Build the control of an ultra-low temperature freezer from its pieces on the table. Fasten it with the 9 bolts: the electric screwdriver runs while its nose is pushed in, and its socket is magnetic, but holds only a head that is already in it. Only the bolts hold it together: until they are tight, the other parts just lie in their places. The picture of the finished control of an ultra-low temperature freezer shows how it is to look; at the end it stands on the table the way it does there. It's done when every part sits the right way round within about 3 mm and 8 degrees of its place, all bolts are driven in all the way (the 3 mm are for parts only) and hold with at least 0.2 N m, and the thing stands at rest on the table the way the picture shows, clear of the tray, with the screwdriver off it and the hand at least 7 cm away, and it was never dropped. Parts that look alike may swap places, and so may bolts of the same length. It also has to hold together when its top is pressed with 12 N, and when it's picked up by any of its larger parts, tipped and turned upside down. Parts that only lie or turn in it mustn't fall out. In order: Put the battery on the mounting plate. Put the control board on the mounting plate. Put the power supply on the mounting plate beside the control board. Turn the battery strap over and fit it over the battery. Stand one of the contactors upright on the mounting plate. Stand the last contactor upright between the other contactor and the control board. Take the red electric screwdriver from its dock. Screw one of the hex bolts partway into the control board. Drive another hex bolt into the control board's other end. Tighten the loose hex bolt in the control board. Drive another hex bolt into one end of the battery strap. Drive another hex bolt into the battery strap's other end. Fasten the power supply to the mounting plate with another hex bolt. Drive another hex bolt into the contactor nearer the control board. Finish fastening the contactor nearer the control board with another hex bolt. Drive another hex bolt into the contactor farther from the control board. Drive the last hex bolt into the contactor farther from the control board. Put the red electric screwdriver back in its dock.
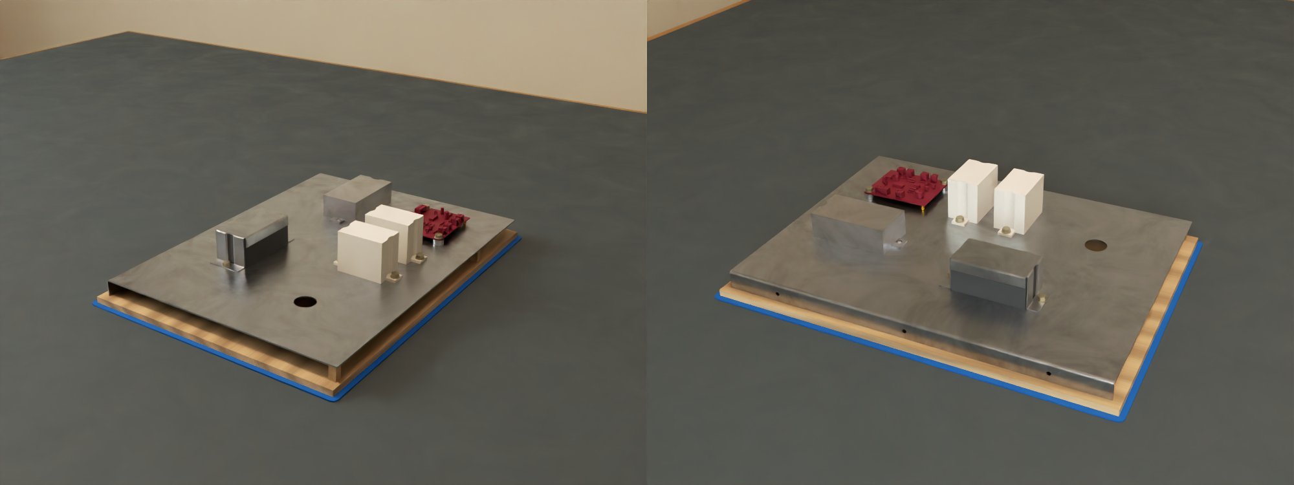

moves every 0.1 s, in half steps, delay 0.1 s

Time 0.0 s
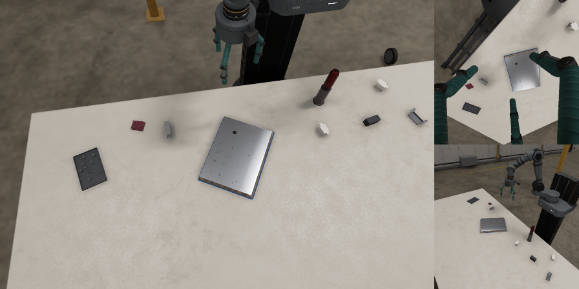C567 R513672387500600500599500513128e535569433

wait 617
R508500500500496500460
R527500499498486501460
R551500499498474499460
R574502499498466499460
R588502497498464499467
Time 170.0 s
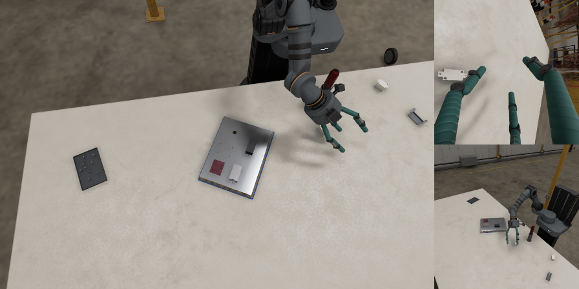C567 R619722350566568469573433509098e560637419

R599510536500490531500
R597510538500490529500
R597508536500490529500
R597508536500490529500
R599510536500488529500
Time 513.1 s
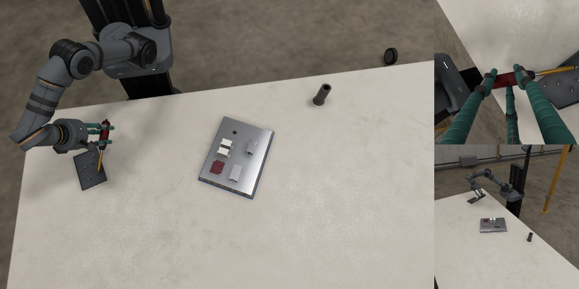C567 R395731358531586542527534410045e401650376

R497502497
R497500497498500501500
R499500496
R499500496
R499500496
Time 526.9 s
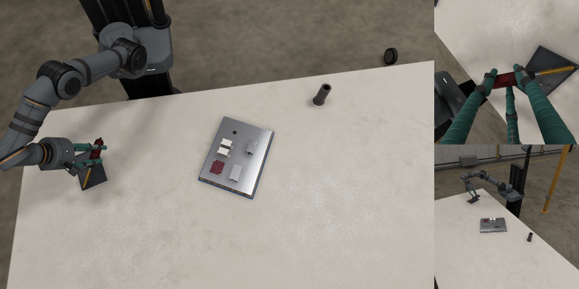C567 R390731340536586536509535407045e391657365

hold
hold
hold
hold
hold
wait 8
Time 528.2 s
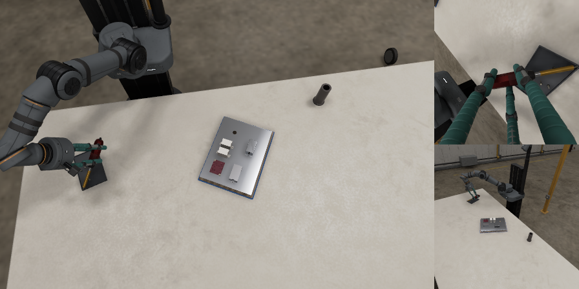C567 R390731340537586536509535407045e391657364

hold
hold
hold
hold
hold
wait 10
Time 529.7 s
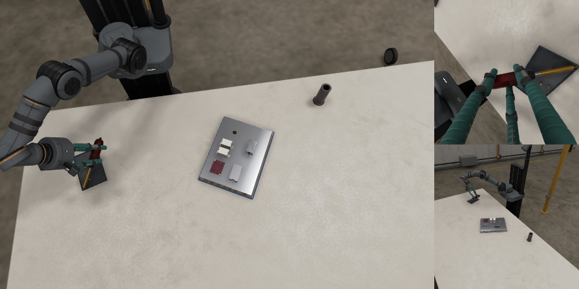C567 R390731340537586536509535407045e391657365

hold
hold
hold
hold
hold
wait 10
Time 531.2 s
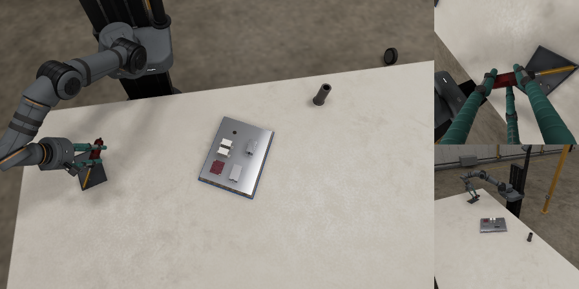C567 R390731340537586536509535407045e391657365

hold
hold
hold
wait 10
R500500500
R501498502
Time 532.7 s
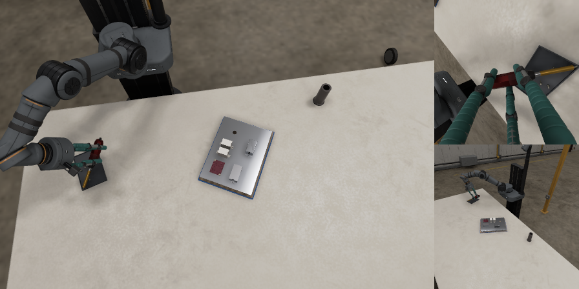C567 R390731340537586536509535407045e391657365

R502496506e507504504
R502492506
R503484503501498502500
R501470502501496504500
R505460503503488505500
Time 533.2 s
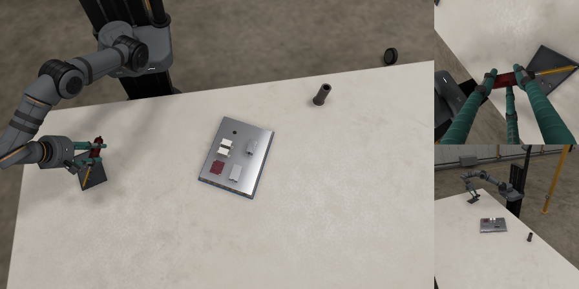C567 R390728341535586537510536407045e393655365

R509462504508476508500
R518468505513464511500
R524470506514454515500
R531468508515446519500
R536470509516444521500
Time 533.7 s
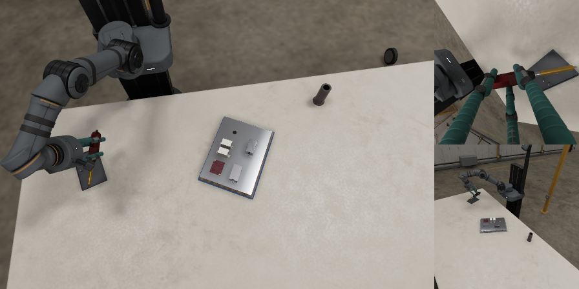C567 R394719342513585552532546417045e400651361

R538474509516444521500e575500492
R539478508513444519500
R542478509513444519500
R544478509514444521500
R545480506512442522500
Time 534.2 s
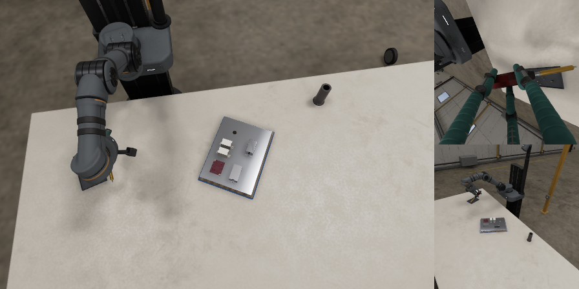C567 R405713344468575557558564449045e420650360

R547482504510442522500
R549480503510444520500
R549480503508444521500
R549482503508442521500
R553482504508442523500
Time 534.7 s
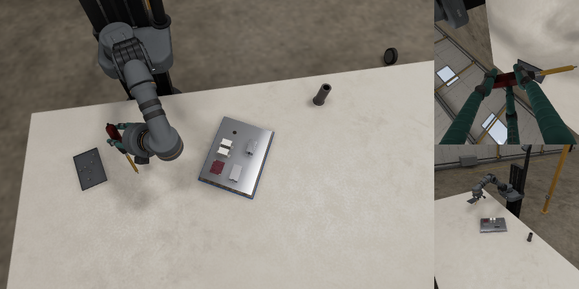C567 R419708345425559531559580492045e448646373

R555482504506444521500
R556484501506444521500
R557484503506444521500
R559484503504444522500
R563484502504444522500
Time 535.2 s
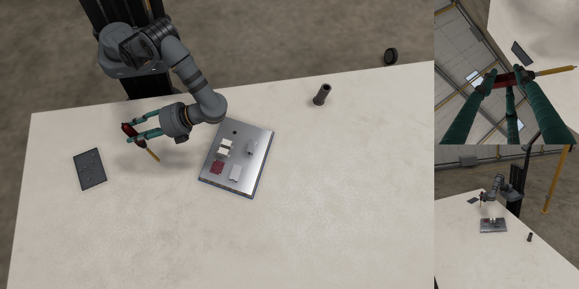C567 R434703346409540487536590523045e465642390

R565486503504444522500
R567486503502444522500
R569486504500444523500
R571488504500444523500
R574488505500444523500
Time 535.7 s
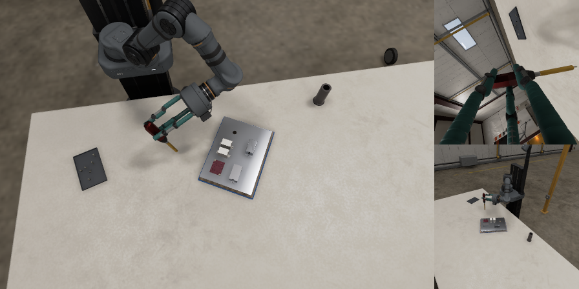C567 R452700347422521441500594534045e474640408

R578488506500444523500
R583488507497446521500
R587490508496446522500
R594490510496444522500
R594492510495448520500
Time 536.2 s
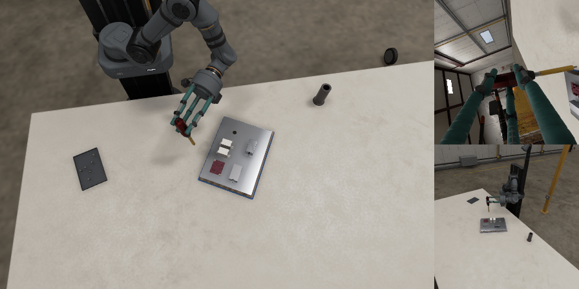C567 R473698348455508411467591524045e478639419

R588492511495456518500
R586494510493466514500
R586494512496480507500
R590494513499490502500
R597496513
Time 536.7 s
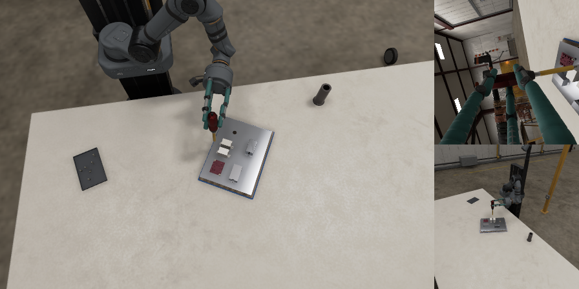C567 R499696352485500401451587508045e484642427

R601500514
R601502514
R597506513
R586510512
R571520510
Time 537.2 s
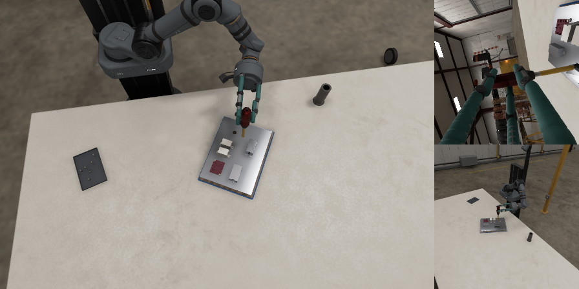C567 R523697355485500401451587508045e494651431

R547532506
R526536503
R510530499
R502520499
R498510501
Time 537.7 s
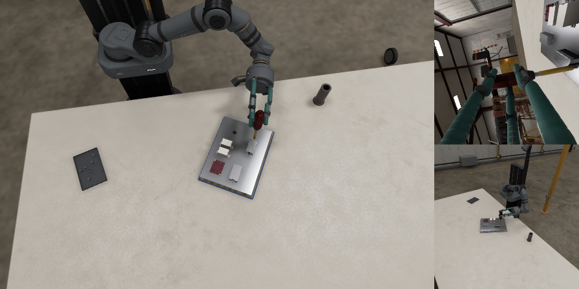C567 R532705356486500401451587507045e502661433

R498506501
R500504500
hold
R500500500498498501500
hold
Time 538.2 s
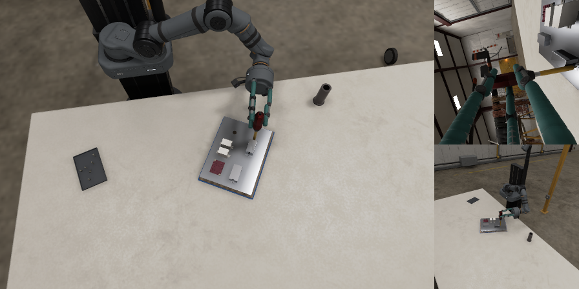C567 R532706356487500401451587506045e502663432

hold
hold
hold
hold
hold
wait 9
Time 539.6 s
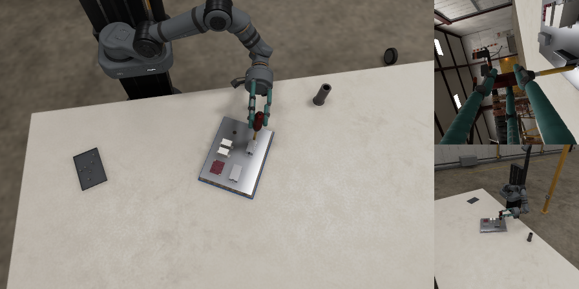C567 R532706356487499401451587506045e502663432

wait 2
R498500499
R497502497
R497502497
R499502498
hold
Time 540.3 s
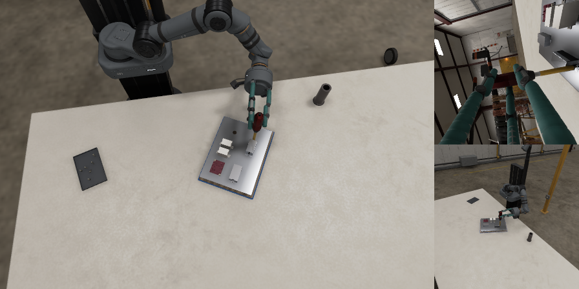C567 R532707355487499401451587506045e502663432

R500502500
hold
R498502501
R498502501
R500502500
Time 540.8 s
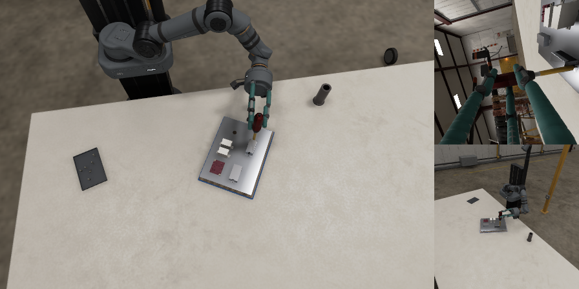C567 R532708355487499401451587506045e502663432

hold
R501500502
R499502502
hold
R500502500
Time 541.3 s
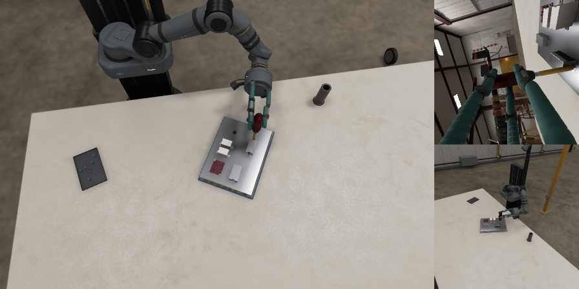C567 R532708356487499401451587506045e503664432

hold
hold
R500500500
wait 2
R498500501
hold
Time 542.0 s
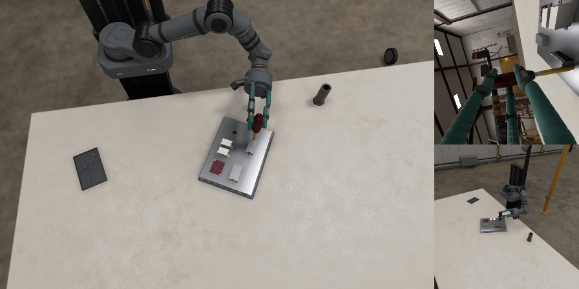C567 R532709356487499401451587506045e503664432

hold
hold
hold
hold
R500500500501500502500
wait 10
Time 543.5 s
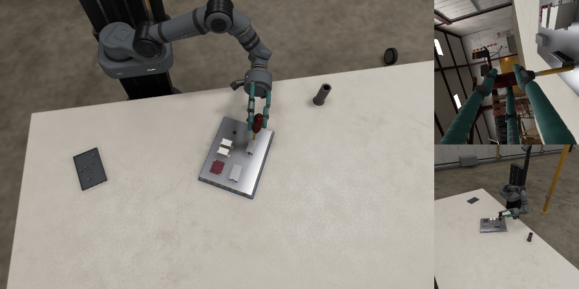C567 R532709356487499401451587506045e503664432

hold
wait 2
R498502501
R498506501
R500508500
R500510500
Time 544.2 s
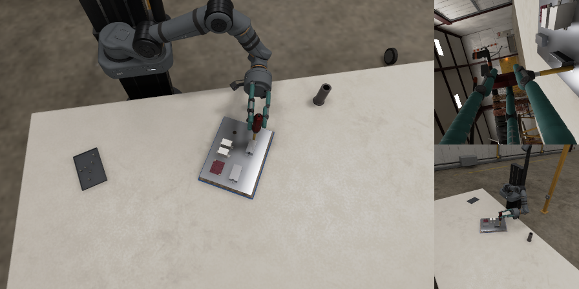C567 R532709356487499401451587505045e503665432

hold
R499508498
R499508498
hold
hold
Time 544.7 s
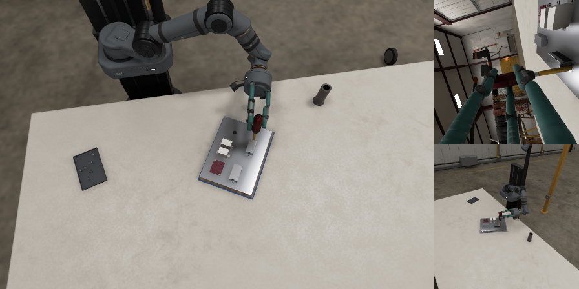C567 R532710356487499401451587505045e503665432

hold
hold
hold
hold
R499508498
